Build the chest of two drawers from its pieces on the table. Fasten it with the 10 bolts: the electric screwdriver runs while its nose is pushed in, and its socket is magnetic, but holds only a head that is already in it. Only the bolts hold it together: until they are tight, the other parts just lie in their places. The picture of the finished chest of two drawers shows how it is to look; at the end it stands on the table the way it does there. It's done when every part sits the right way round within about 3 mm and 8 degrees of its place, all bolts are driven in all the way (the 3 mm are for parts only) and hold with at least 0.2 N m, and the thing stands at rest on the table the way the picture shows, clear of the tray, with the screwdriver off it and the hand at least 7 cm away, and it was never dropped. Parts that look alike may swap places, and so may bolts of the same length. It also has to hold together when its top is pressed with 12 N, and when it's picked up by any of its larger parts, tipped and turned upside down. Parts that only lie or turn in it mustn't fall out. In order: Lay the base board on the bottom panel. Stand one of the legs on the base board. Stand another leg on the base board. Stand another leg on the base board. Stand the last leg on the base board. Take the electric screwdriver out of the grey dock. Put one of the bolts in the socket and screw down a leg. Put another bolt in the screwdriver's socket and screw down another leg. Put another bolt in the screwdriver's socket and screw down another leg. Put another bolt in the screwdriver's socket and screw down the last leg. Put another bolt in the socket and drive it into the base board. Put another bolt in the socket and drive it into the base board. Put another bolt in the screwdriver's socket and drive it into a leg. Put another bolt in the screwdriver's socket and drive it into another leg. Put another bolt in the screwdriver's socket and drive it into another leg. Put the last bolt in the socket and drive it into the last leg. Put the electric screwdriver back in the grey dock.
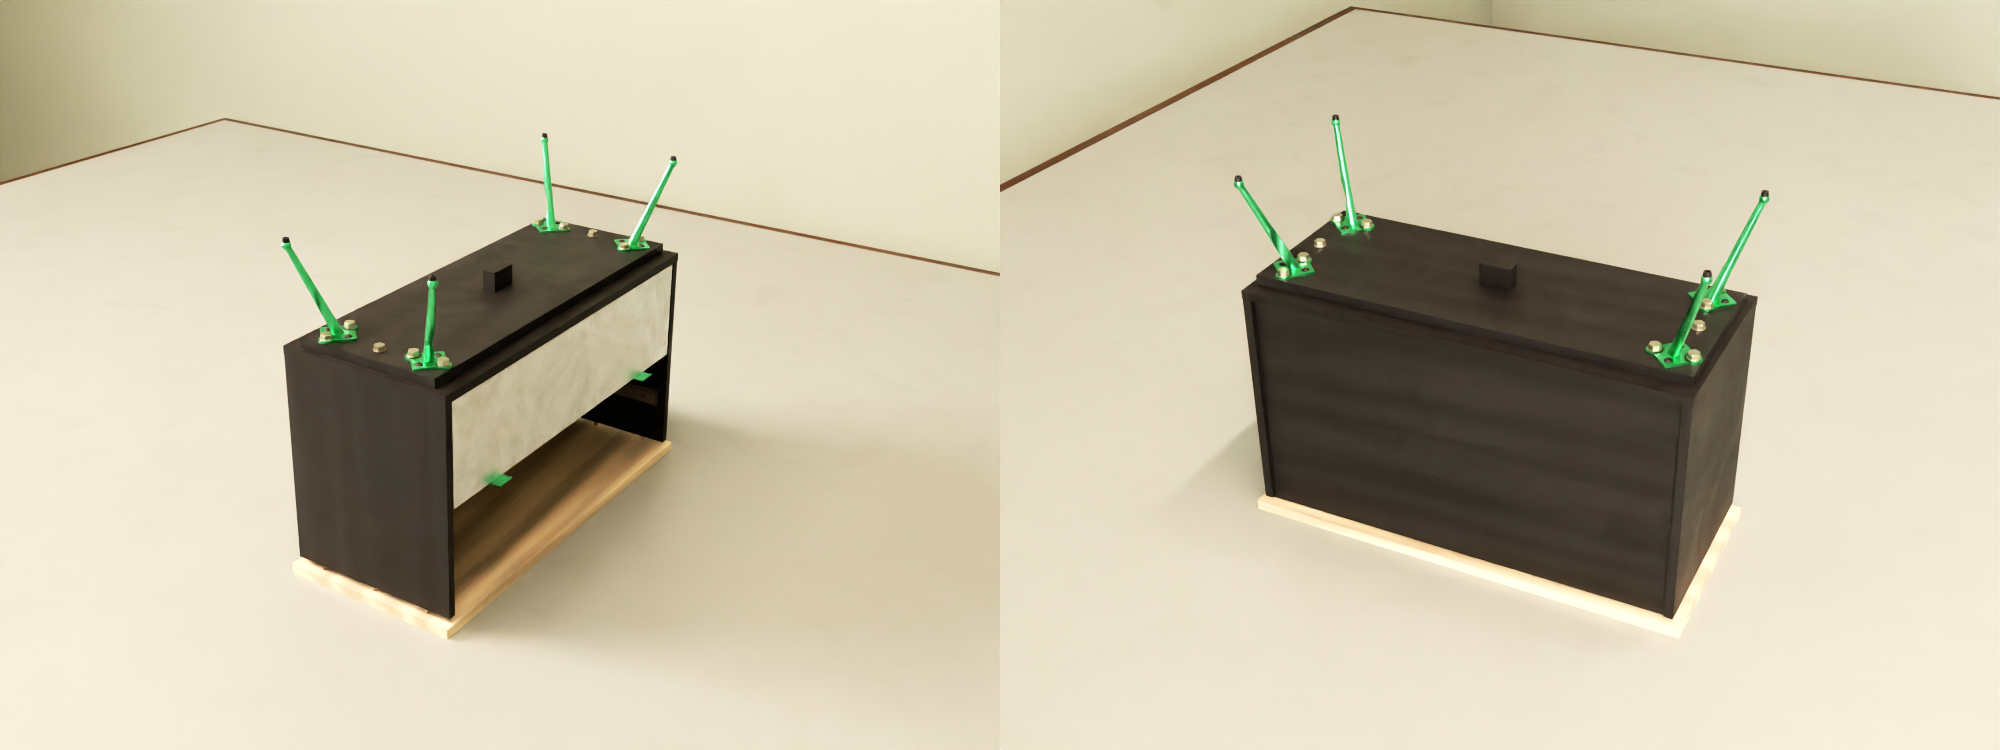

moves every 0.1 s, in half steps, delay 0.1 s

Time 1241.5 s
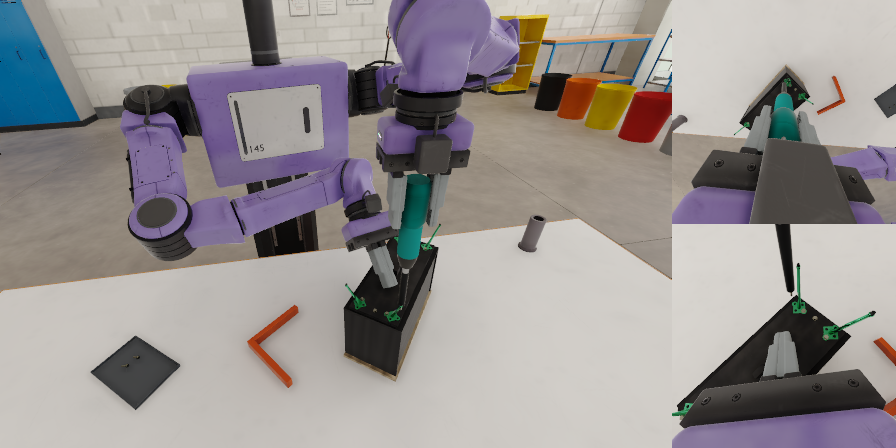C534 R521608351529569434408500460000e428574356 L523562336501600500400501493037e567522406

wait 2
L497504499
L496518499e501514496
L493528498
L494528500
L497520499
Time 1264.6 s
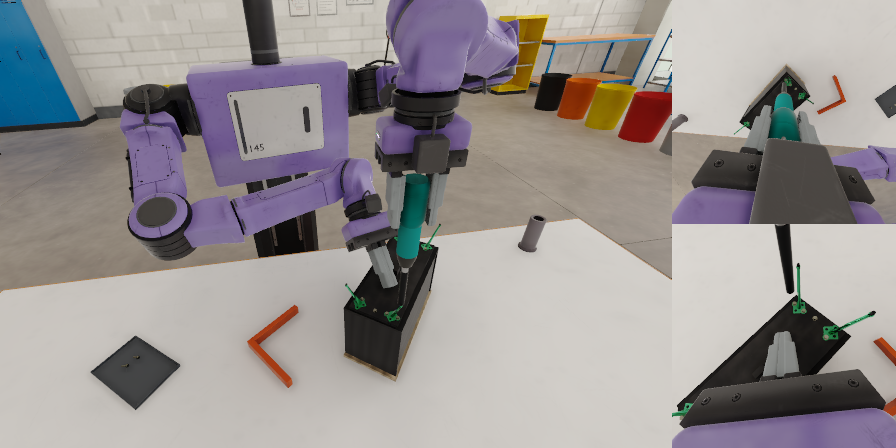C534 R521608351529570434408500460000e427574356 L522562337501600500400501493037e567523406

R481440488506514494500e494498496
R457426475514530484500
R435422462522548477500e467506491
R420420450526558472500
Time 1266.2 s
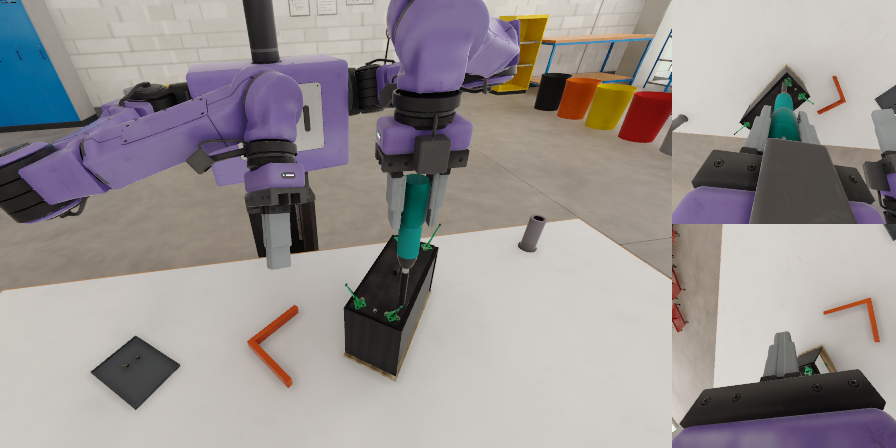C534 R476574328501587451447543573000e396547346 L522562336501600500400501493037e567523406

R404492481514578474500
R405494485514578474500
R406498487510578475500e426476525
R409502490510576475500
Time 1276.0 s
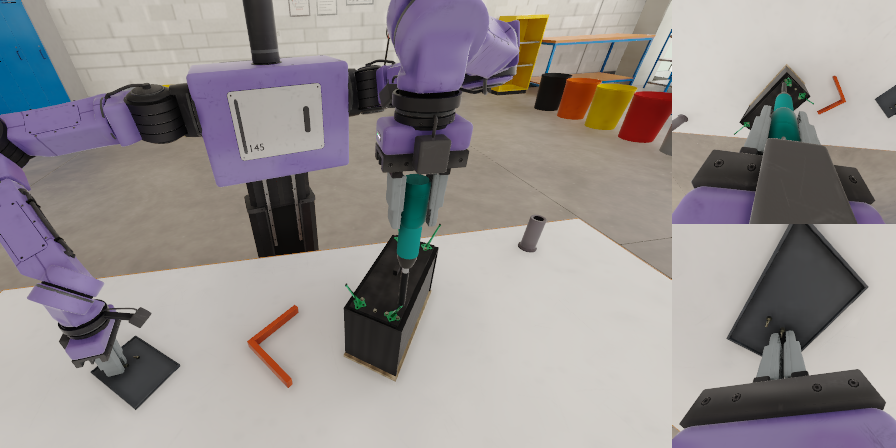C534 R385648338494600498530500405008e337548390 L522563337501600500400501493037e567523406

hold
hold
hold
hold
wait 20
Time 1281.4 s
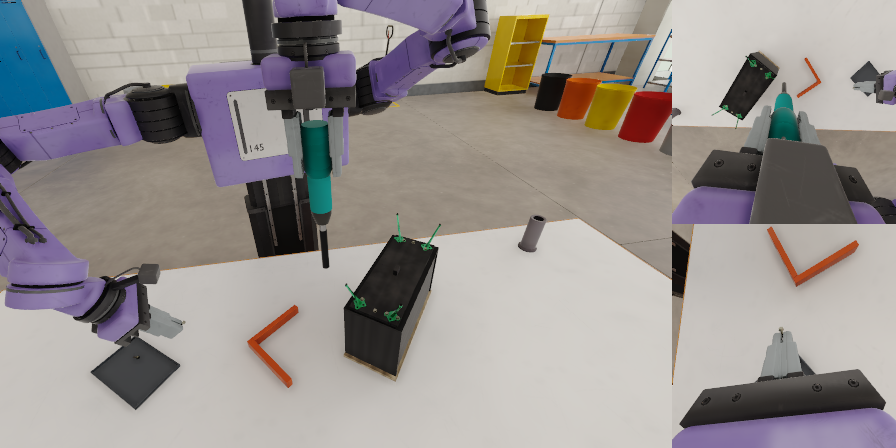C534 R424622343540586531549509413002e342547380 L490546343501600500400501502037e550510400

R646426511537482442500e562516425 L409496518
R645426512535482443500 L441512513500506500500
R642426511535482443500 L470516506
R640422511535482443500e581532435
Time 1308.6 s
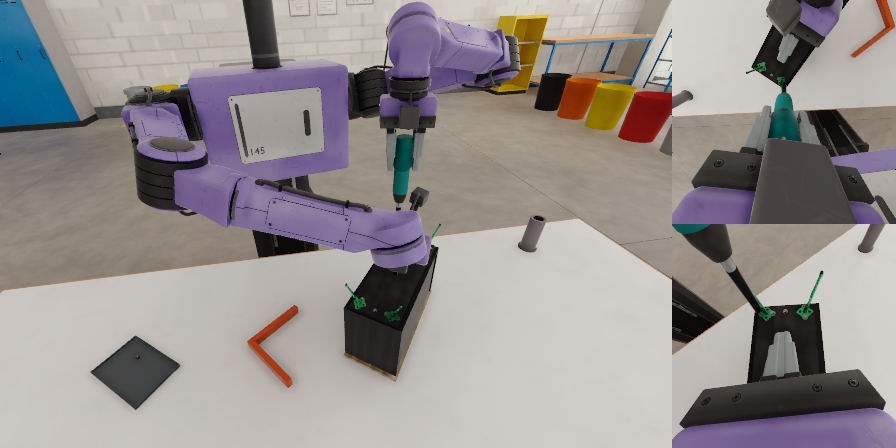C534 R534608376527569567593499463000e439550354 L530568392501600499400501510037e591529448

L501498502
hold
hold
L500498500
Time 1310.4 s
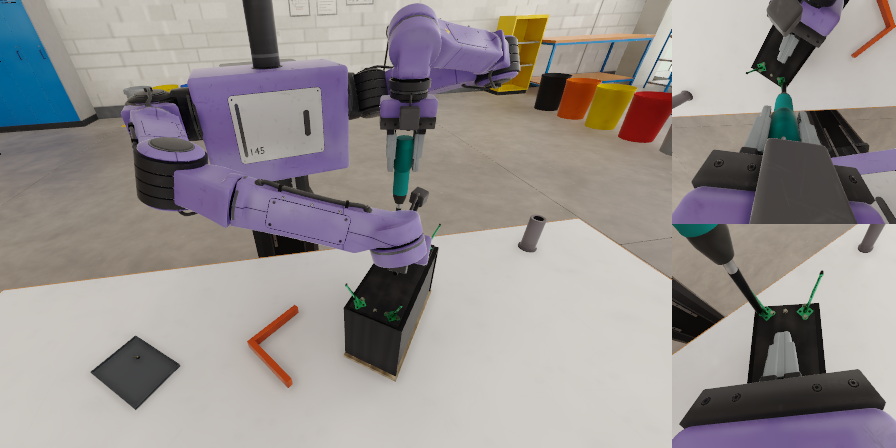C534 R534608376527569567593499463000e439550354 L531569392501600499400501510037e591530448

L499514498
L497514499
L497516499
L500514500
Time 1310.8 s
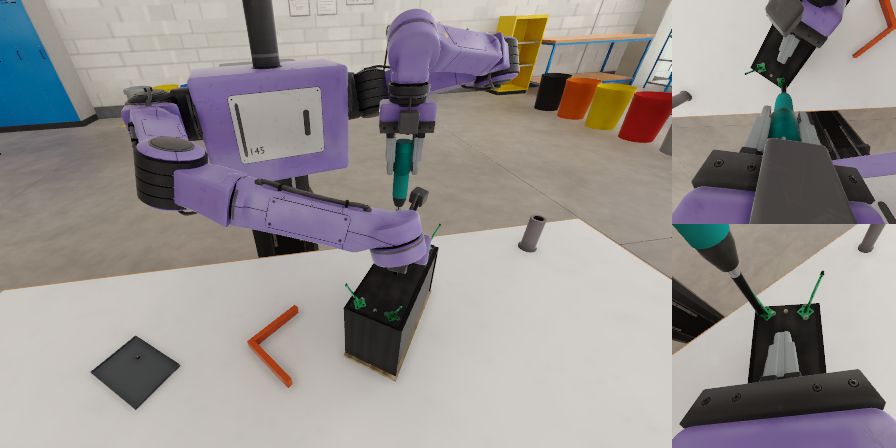C534 R534608376527569567593499463000e439550354 L530570392501600499400502510037e591530447

L500514500
hold
hold
L502514499
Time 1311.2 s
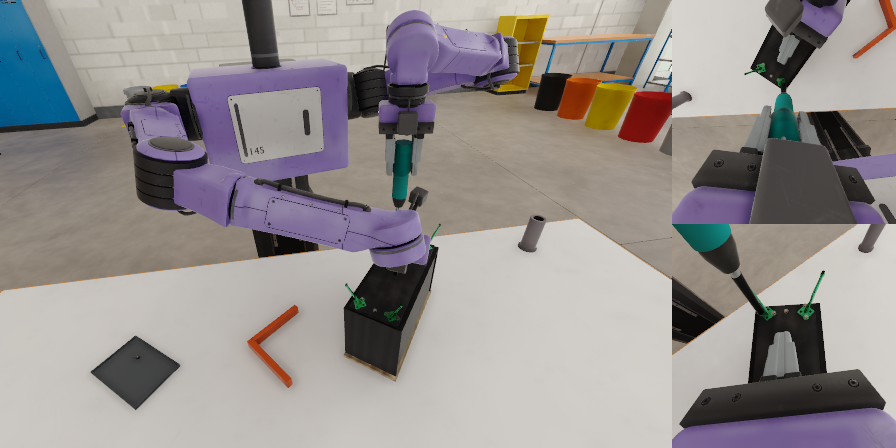C534 R534608376527569567593499463000e439550354 L530571392501600498401502510036e591530448

hold
hold
L500514500
hold
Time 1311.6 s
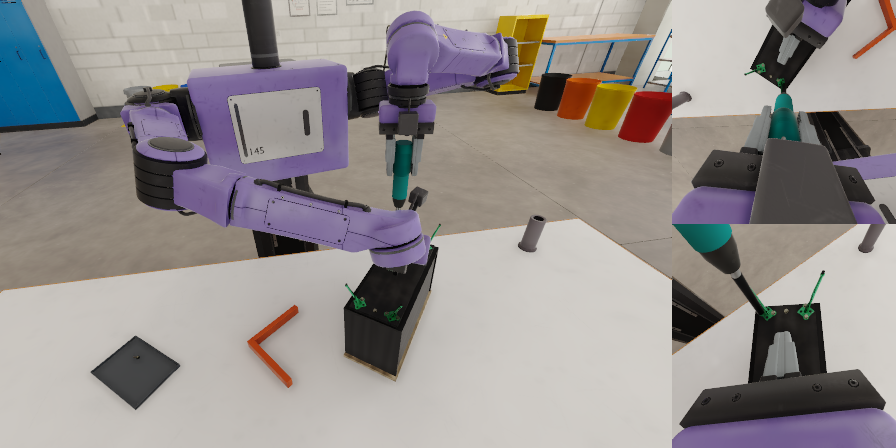C534 R533608376527569567593499463000e439550354 L530571392501600499400502510036e591530448

L500514500
hold
L502516499
L500514500
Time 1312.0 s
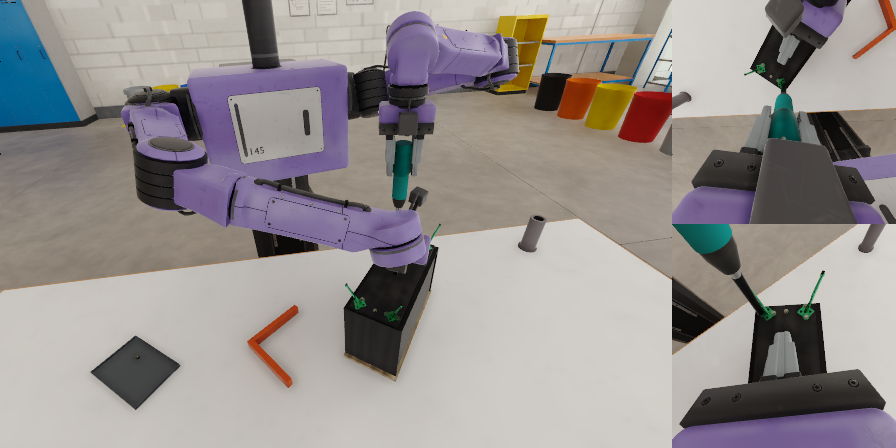C534 R534608376527569567593499463000e439550354 L530571392502600498400502510036e591530448

hold
L503514501
hold
hold
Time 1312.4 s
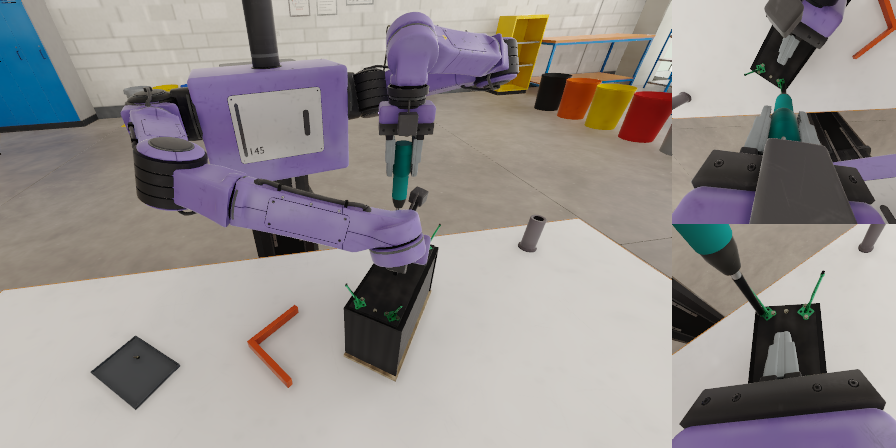C534 R534608376527569567593499463000e439550354 L530571392501600498400501510036e591530448

hold
L500512500
hold
hold
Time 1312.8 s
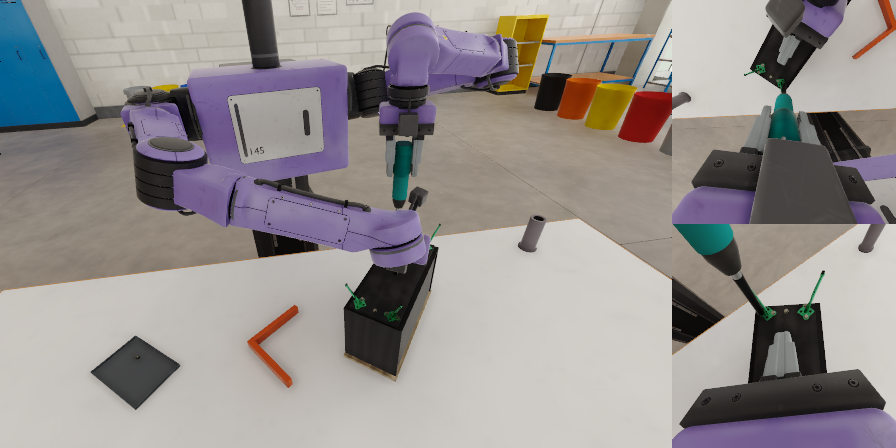C534 R534608376527569567593499463000e439550354 L530571392501600498400501510036e591531448

hold
L500512500
hold
L501512502
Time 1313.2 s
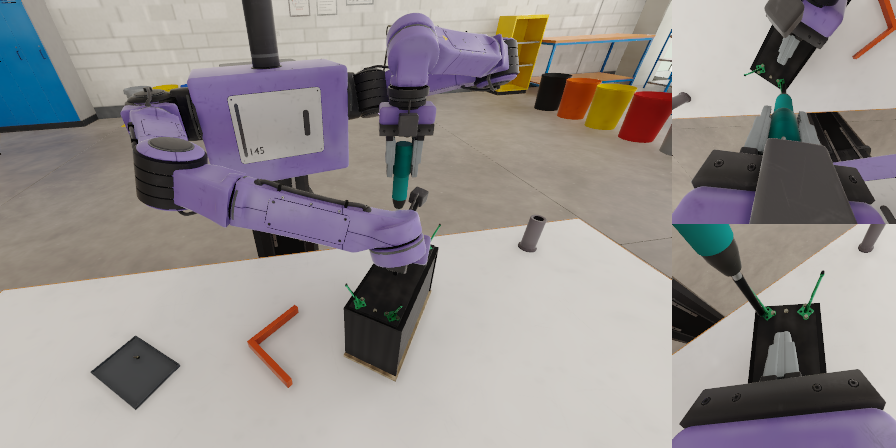C534 R534608376527569567593499463000e439550354 L530571392501600498400502510036e591531448

hold
L503512501
hold
hold
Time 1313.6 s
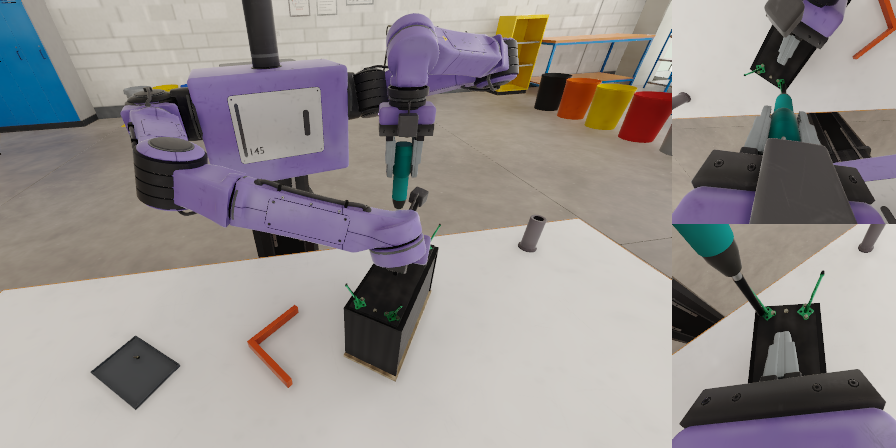C534 R534608376527569567593499463000e439550354 L530572392501600498400501510036e591531448

hold
hold
hold
hold
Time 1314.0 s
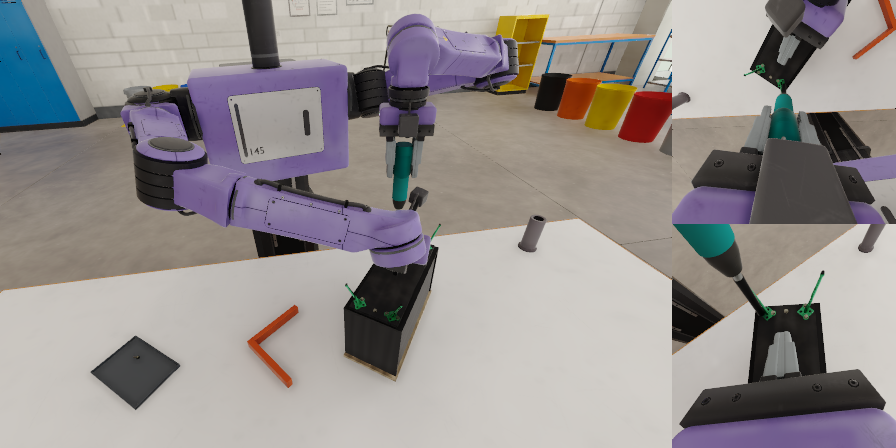C534 R534608376527569567593499463000e439550354 L530572392501600498400501510036e591531448

hold
hold
hold
hold
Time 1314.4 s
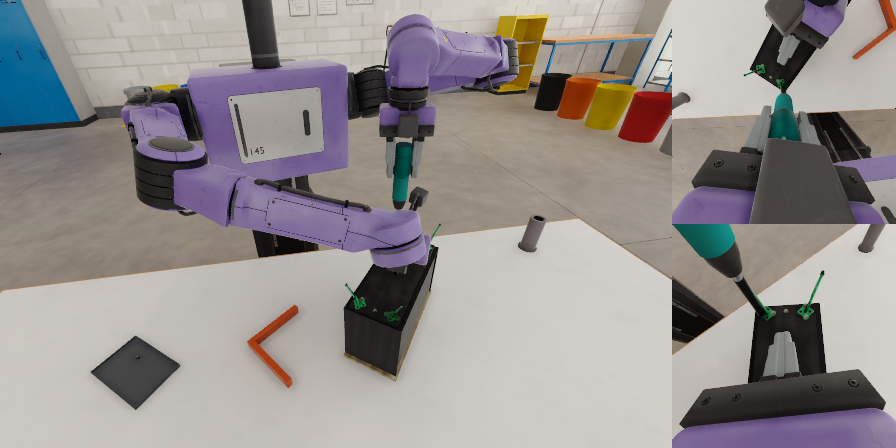C534 R534608376527569567593499463000e439550354 L530572392501600498400501509036e592531448

L500502500
L500490500
L500478500
L499470503
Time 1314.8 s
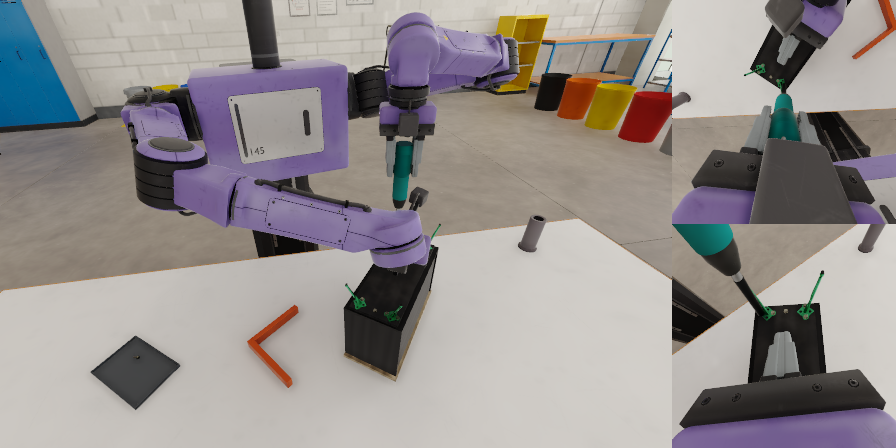C534 R534608376527569567593499463000e439550354 L530571392501600499400501510036e591531448

L496462501
L494458500e494484489
L493466498
L495478498
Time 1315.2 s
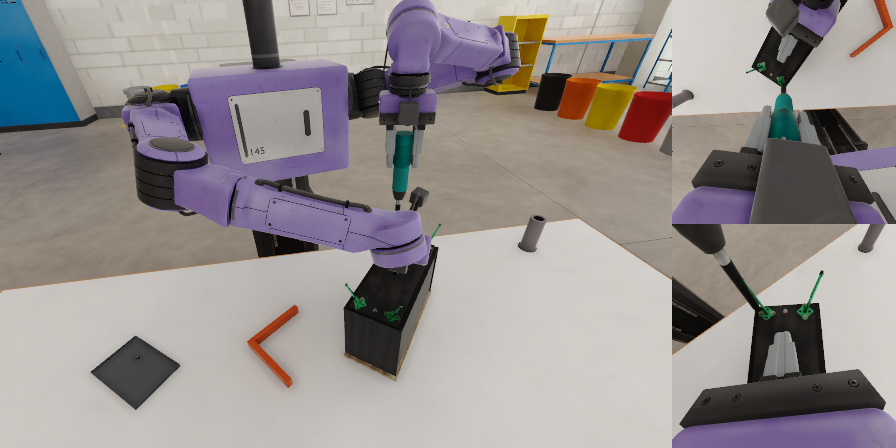C534 R534608376527569567593499463000e439550354 L530566392501600499400501510036e591528447

hold
L499496498
hold
hold
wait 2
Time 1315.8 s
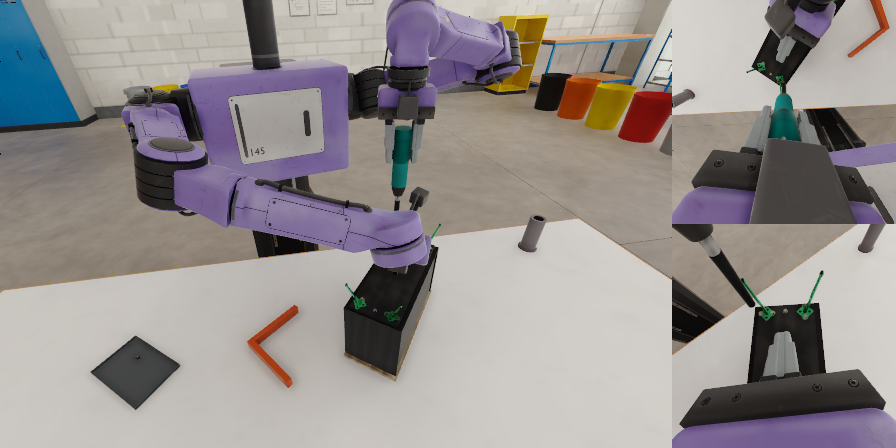C534 R534608376527569567593499463000e439550354 L529564392501600499400501510036e590527446

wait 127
R500486500
R497462499
R479452495493488492500
R454456491486472479500
R429472487478454468500
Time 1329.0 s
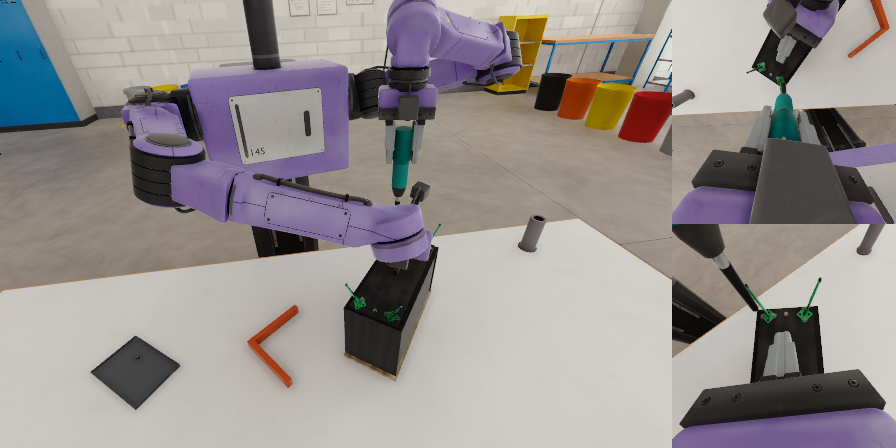C534 R533605375527569567593499464000e438547354 L530564392501600499400501510036e590527446

R415482484473444461500e423492470
R406490481472438457500
R404494481471436455500
R404496481471434455500
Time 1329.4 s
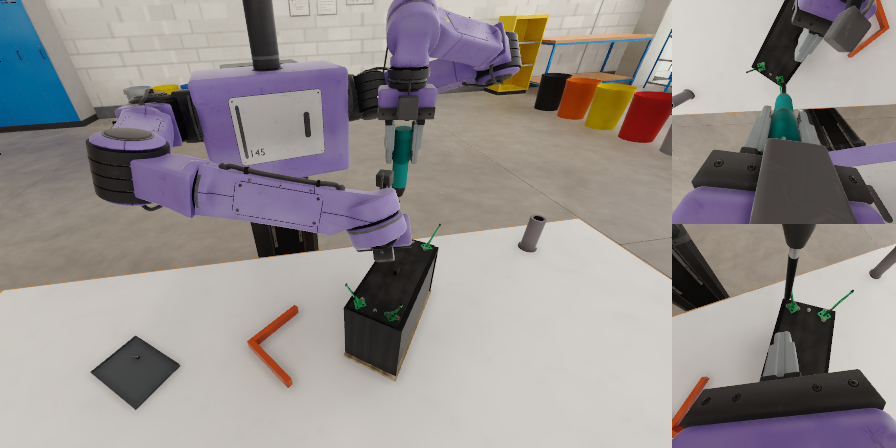C534 R522601373523573564597477490000e427545349 L529564392501600499400501510036e590528446

R402500482472432457500e413508482
R404502481472432459500
R404506481473430461500
R406506481473430461500e420518495
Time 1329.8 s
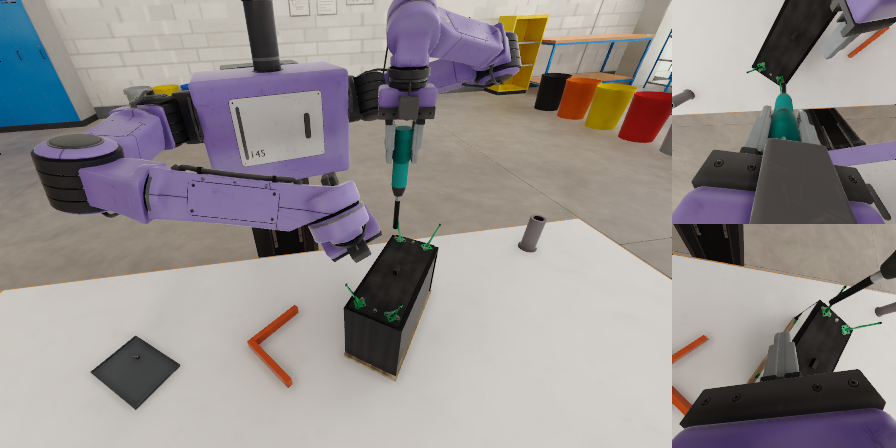C534 R505601370520578559583455533000e410546346 L529564392501600499400501510036e590528446

R404508481474428463500
R404508481476428462500
R402510482476426464500e420522508
R402512482477426466500
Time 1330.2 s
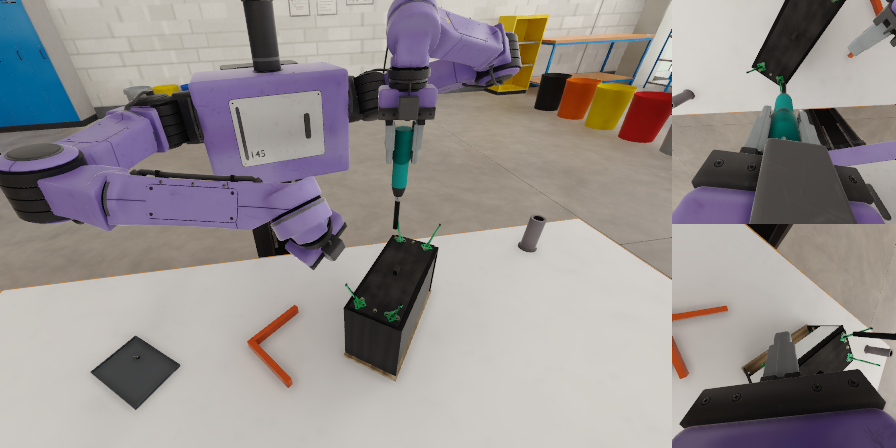C534 R492602368516582554557447563000e400548346 L530564392501600499400501510036e590528446

R404514481478426468500
R405518483478424468500e424524519
R407520483480424469500
R406520481481422471500
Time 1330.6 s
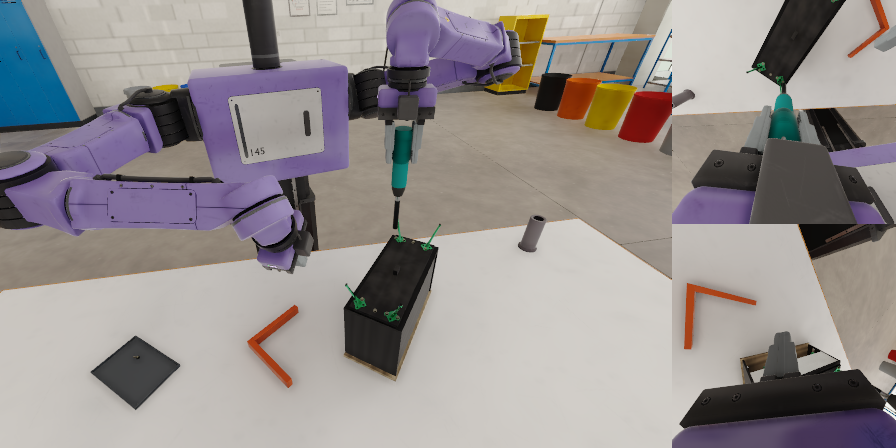C534 R475604365511587548512451586000e384552349 L529564392501600499400501510036e590527446

R405520479482422473500
R405520479482422473500e429520532
R408522480482422474500
R408524482484422474500
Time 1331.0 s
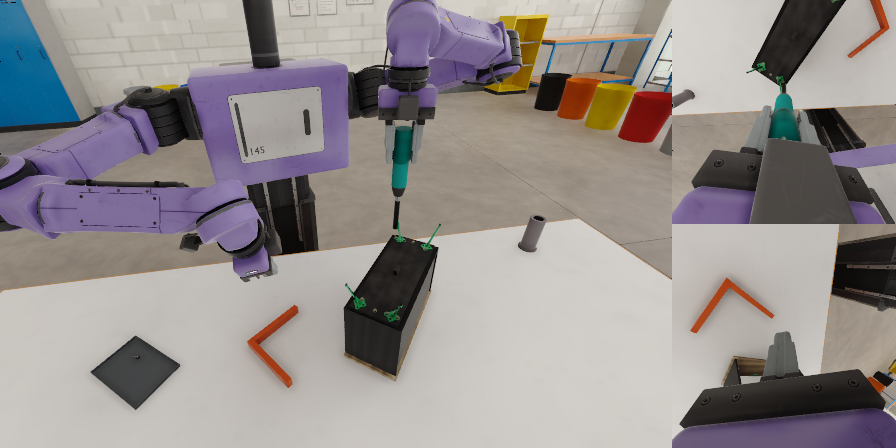C534 R460607361507590543468461587000e373555353 L529564392501600499400501510036e590527446

R408526482485422476500
R407526483486420478500e433514543
R406526481486420479500
R406526481487420481500
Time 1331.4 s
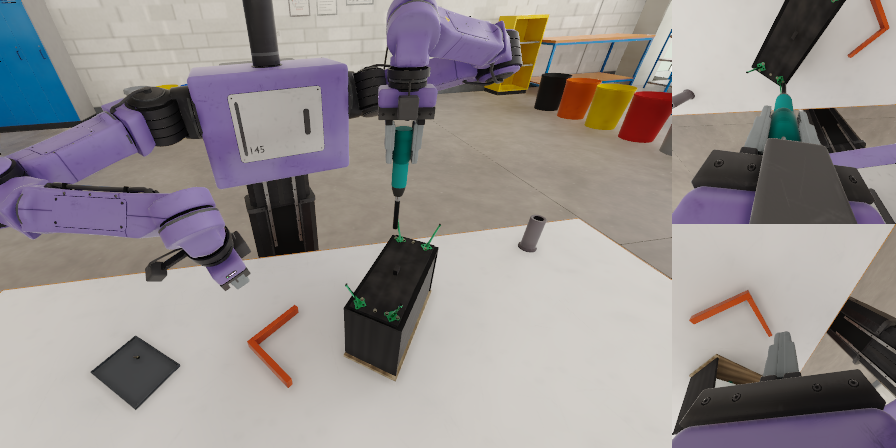C534 R446611358502593537431475568000e362557360 L529564392501600499400501510036e590527446

R406528481487418481500
R407532483488418483500
R405536483488418483500
R405536483490418484500
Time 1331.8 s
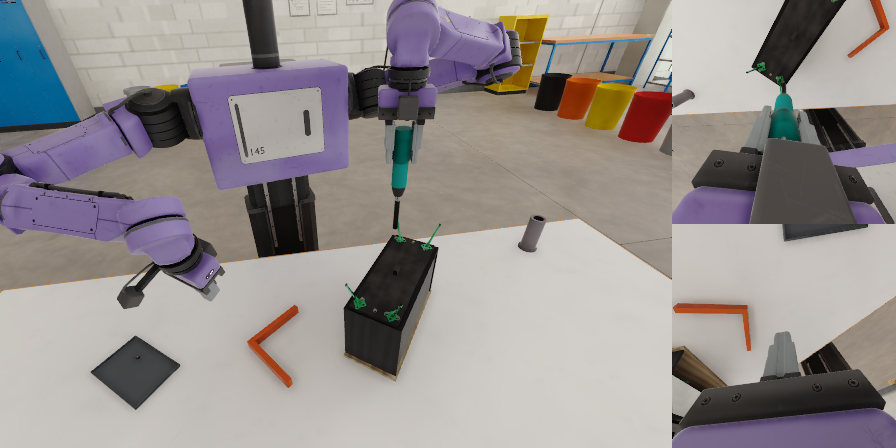C534 R433615355499595531408487538000e355557366 L529564392501600499400501510036e590527446

R405536483491418486514
R404536481491416488507
R404538481492416490500
R404540481495416491497
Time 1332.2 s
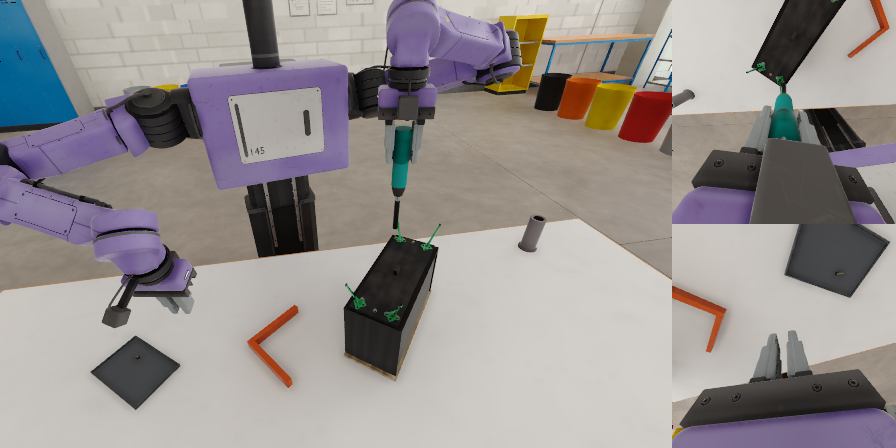C534 R417622352494597523401497489004e345554377 L529564392501600499400501510036e590527446

R404542481495416493512
R404546481495416493500
R404548481496416495505
R407550483496420495500
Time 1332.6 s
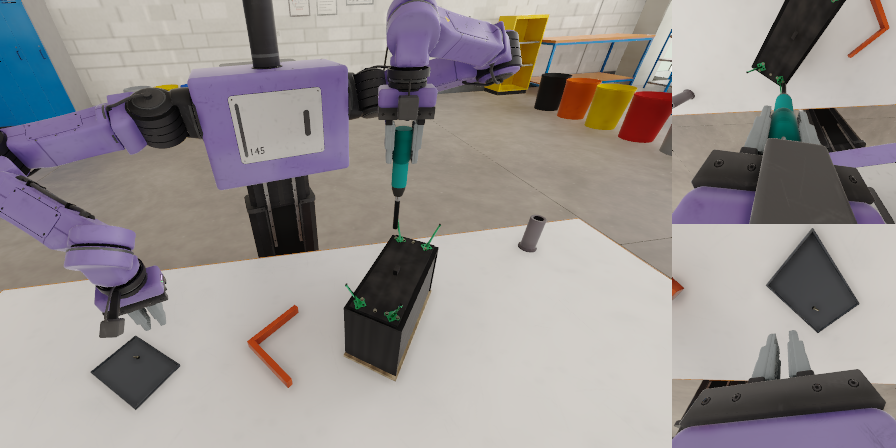C534 R402629349490598516415500447021e340551385 L529564392501600499400501510036e590527446

R415550482496424495500
R435554485497442497500
R458556490497462497500
R479546495497480499500
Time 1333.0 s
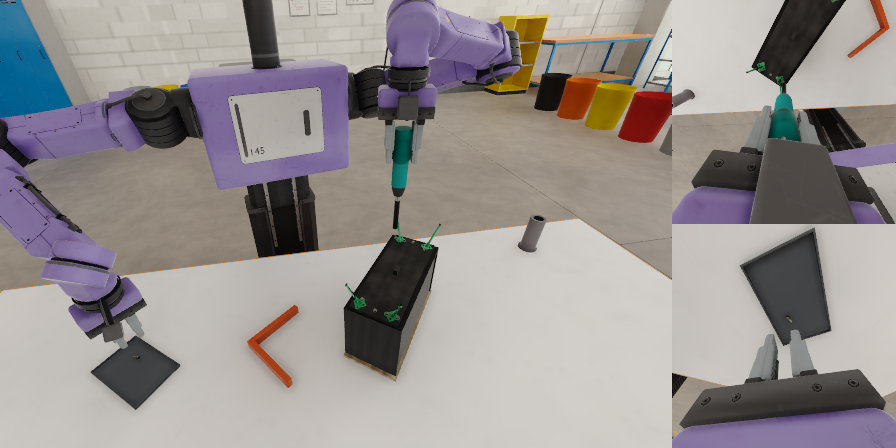C534 R391636346487599511439501421021e337548390 L529564392501600499400501510036e590527446

R490528497498492501504
hold
R498504501500500500497
R500500500
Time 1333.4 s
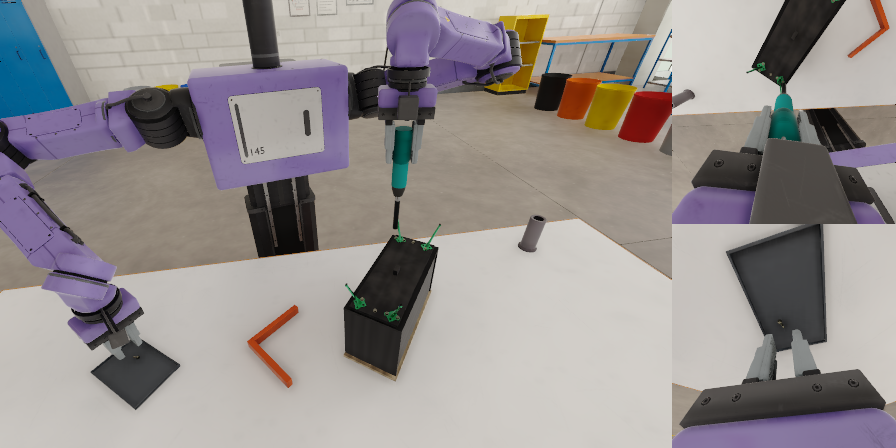C534 R388642345487599509446500416025e338549389 L529564392501600499400501510036e590527446

hold
hold
hold
hold
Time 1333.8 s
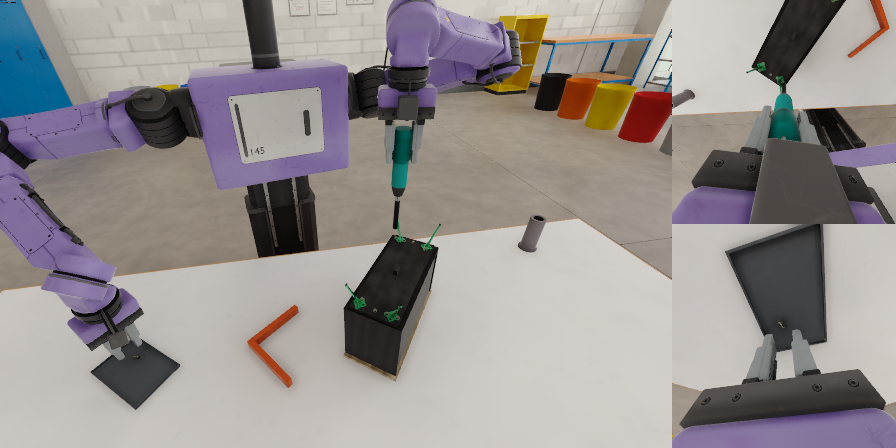C534 R388642345487599509446500416025e338549389 L529564392501600499400501510036e590527446

hold
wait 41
R500506500497500497489
R503516501492500490500
R503526501491500486500
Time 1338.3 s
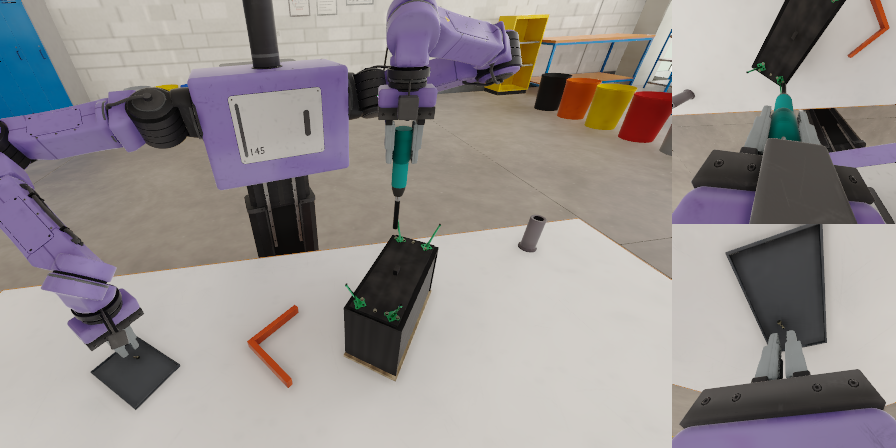C534 R388642345488599508446500416011e338549390 L529564392501600499400501510036e590527446

R501530502491502488500
R498528501495502491500
R498524501
R498518501499500498503
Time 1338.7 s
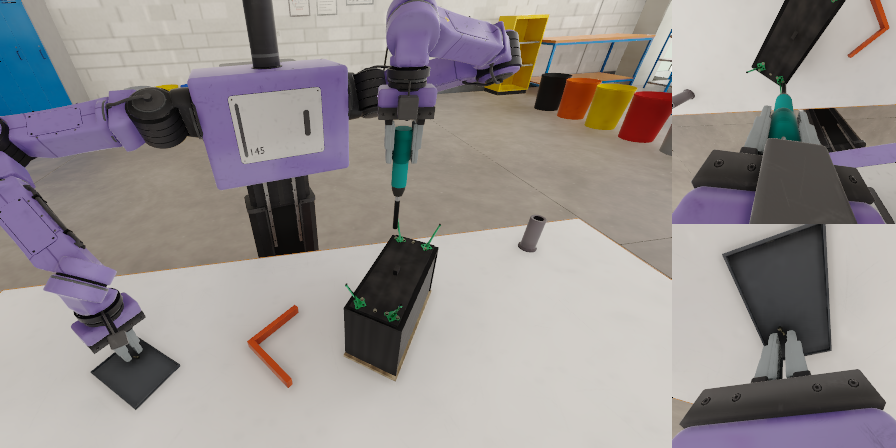C534 R388646345494600504445500417011e337549391 L529564392501600499400501510036e590527446

R499510503
hold
R498504501500500500486
hold
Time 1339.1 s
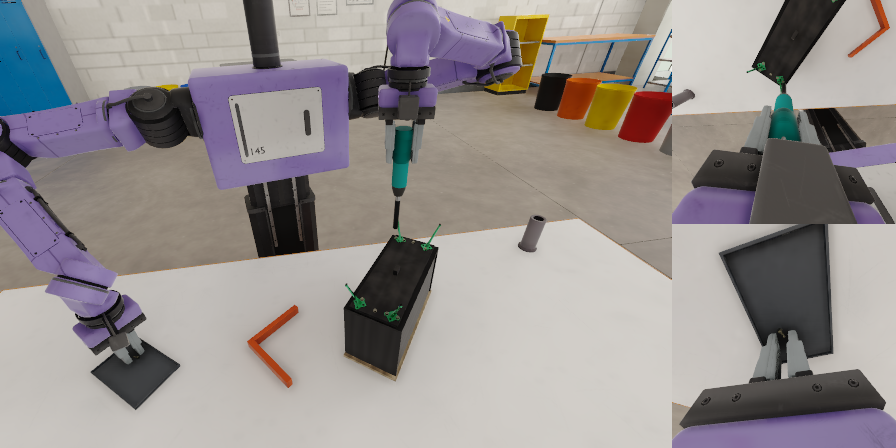C534 R388648345494600504445500416013e337549391 L530564392501600499400501510036e590527446

hold
hold
hold
hold
hold
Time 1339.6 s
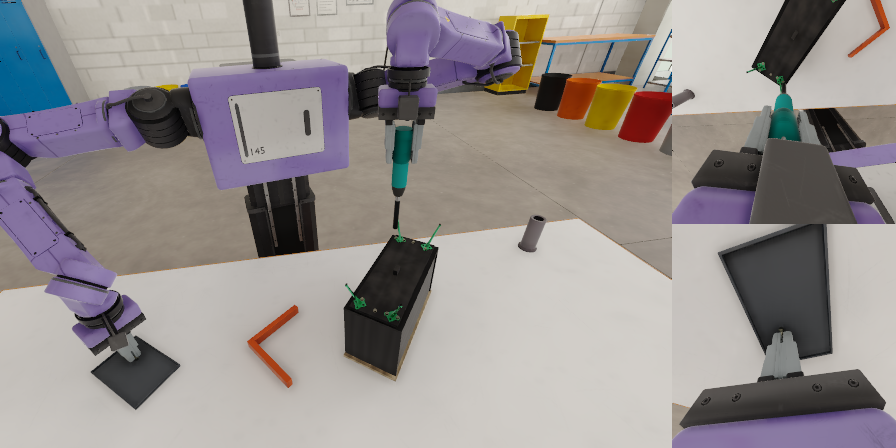C534 R388648345494600503445500417002e337549391 L529564392501600499400501510036e590527446

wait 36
R501492502 L500486500
R501468502 L500462500
R506452500502510499500 L493444492
R515454501506530498500 L479436482500498500500
R527470503509552497500 L455442463500496500500
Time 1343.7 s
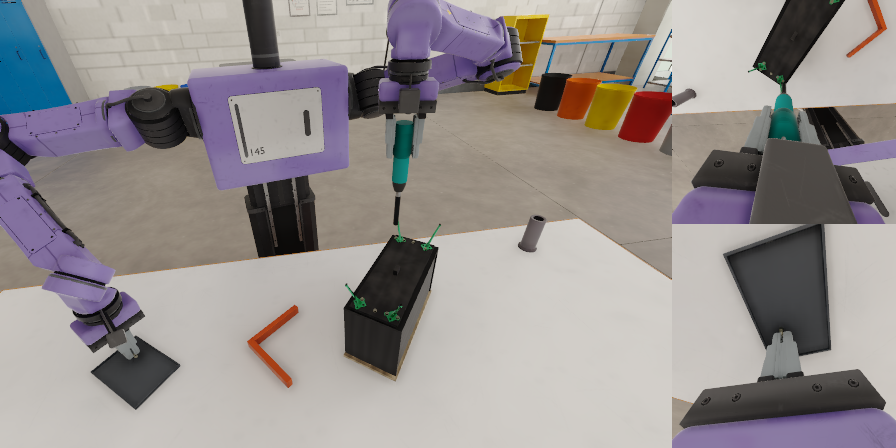C534 R388643345494600504443500418002e336547393 L529559391501600500400501510036e589523445

R537488504514568497500 L430454440500494500500e456448414
R543498502516576496500 L410466420500494500500
R546502503516578496500 L400472411501492502500
R546502503516580498500 L395476410501492502500e422458390
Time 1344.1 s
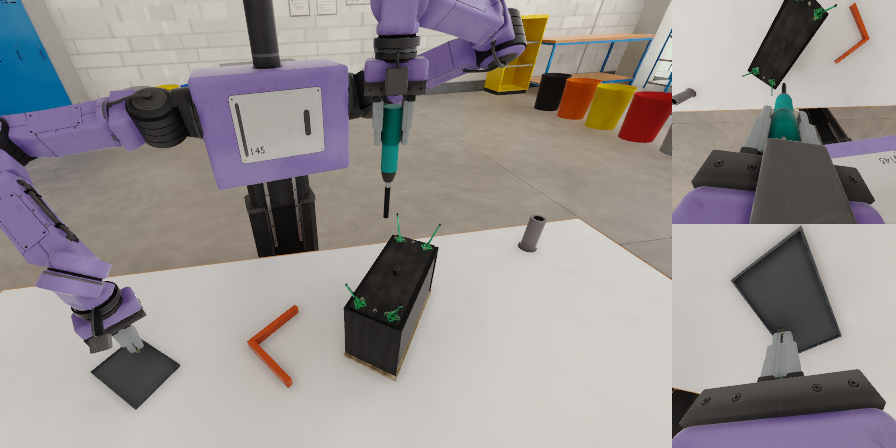C534 R393641346498599511421505438002e337549390 L521552384501600500400501507036e584517435

R548502504516580498500 L396478412498492501500
R548498504517580500500 L394478413498492501500
R550496503520580501500 L393480411498492501500e399474409
R548494504520580503500 L392478407498492501500
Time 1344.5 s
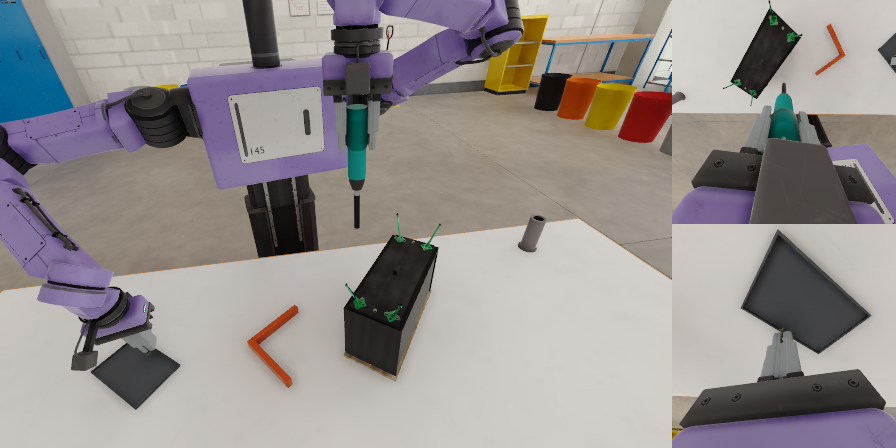C534 R400641347506598520403510478002e339551386 L505549370501600501400501503036e571510418

R549492506523580505500 L393476404498492501500
R549492506525578506500 L397476408498492501500e381488430
R549490506528578507500 L399476415496492501500
R550488503529576509500e515518477 L415488431
